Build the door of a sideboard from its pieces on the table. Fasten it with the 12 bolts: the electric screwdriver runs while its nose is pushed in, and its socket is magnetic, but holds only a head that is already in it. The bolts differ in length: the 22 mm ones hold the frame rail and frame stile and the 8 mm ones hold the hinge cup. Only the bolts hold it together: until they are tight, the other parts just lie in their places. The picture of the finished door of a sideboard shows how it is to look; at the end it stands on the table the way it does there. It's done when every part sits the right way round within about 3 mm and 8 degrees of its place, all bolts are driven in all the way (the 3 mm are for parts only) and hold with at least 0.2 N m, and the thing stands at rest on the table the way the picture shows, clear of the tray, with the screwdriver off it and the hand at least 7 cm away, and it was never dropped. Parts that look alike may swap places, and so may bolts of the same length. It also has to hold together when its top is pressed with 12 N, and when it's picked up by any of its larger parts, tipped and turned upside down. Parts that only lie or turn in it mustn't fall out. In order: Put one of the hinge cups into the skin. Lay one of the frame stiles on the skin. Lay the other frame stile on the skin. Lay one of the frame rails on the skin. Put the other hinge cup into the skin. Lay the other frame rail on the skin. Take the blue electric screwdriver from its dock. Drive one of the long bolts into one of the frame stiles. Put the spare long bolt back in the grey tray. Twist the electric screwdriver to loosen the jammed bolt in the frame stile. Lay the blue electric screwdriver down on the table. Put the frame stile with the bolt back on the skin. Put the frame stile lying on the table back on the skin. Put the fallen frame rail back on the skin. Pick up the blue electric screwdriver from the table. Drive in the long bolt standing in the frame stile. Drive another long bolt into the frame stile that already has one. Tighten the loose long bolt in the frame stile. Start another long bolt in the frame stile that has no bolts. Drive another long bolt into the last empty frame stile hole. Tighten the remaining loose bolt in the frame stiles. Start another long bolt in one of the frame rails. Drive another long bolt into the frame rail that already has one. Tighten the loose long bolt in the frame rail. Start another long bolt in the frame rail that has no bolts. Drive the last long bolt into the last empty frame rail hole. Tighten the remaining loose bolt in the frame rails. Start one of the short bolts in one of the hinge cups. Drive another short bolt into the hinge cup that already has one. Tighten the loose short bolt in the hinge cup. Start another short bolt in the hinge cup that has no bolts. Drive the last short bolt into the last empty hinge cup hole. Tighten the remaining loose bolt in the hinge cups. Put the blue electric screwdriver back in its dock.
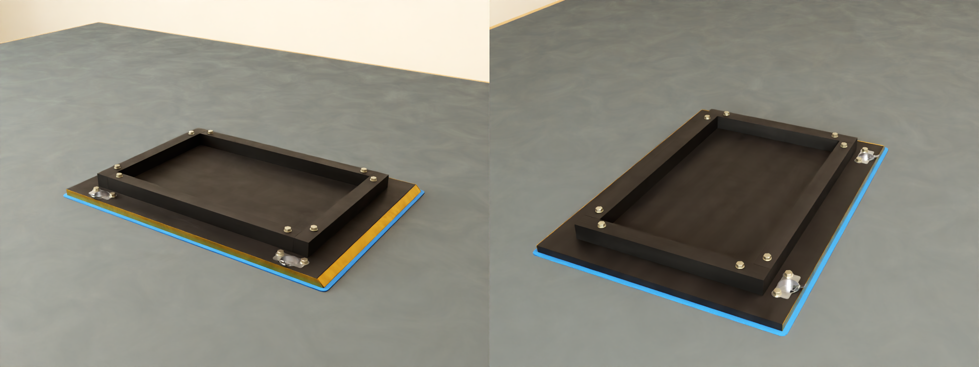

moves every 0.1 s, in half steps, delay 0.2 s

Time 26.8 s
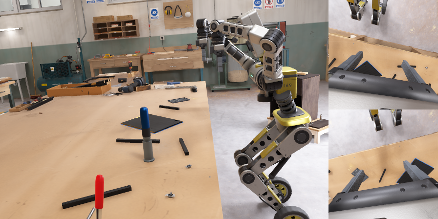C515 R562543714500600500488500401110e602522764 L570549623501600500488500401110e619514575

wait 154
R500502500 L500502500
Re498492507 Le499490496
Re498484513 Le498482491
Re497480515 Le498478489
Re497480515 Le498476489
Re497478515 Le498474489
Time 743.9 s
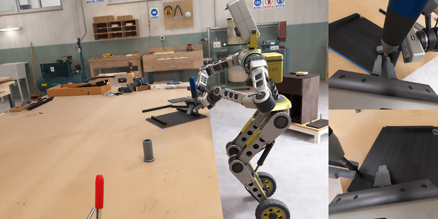C515 R529621678454558433417499556000e574572782 L542611673442555559567491574011e611583579

L489502496497498503516
hold
L489504496
hold
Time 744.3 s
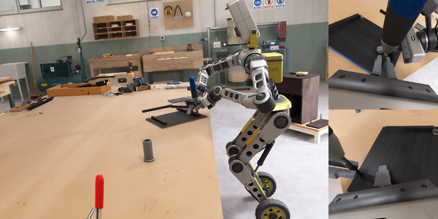C515 R529621678454558433417499556000e574572782 L542611673440555558565492575011e612584579

L497504500500504500500
L500506503502520499500
L500508503504536499500
L498506501504542499500
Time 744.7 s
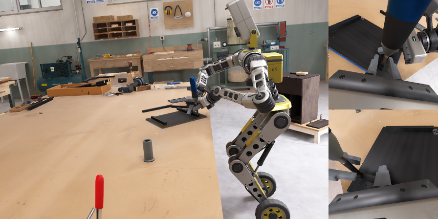C515 R529621678454558433417500556000e574572782 L541611672441555559567493574027e611583579

L496504498503538500500
L496502498503534500500
L497504500503532500500e479482500
L498504501503536500500
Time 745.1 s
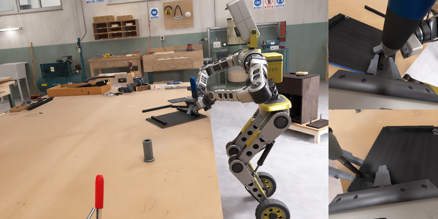C515 R529621678454558433417500556000e574572782 L541612673459554574584491554027e605570575

L500504503504548499500
L505504506507560499500
R504542507 L507502505508564501500
L504500502508564501500
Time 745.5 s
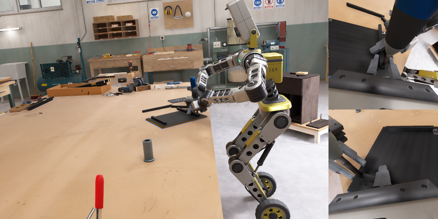C515 R529621678454558433417500556000e573572782 L541613673481552583595490528027e600571576

L504500499506564500500
L506500500506562500500
L504502499506562500500
L503502497506562500500
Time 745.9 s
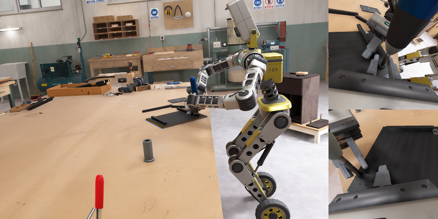C515 R529621678454558433417500556000e573572782 L542613673516547587599490487027e590582586

L503502497506562500500
L502502496504556502500
L500502497501534502500
L499502498500512500500
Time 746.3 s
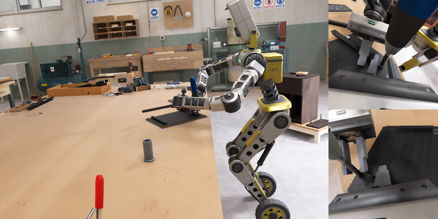C515 R529621678454558433417500556000e573572782 L543612673557543570580493440027e576586600

hold
hold
hold
hold
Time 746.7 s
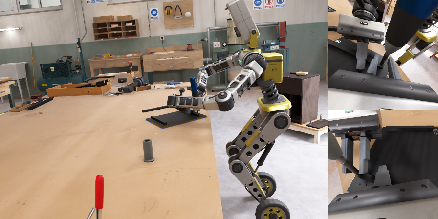C515 R529621678454558433417500556000e573572782 L543612673566543561570495428027e571586606

hold
hold
hold
hold
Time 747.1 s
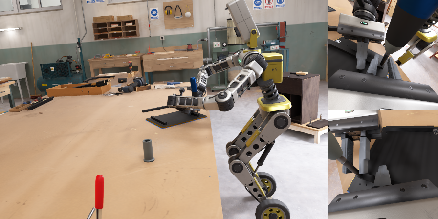C515 R529621678454558433417500556000e573572782 L543612673566543561570495429027e571586606

hold
hold
L499502498500500500492
L499502498503500500500
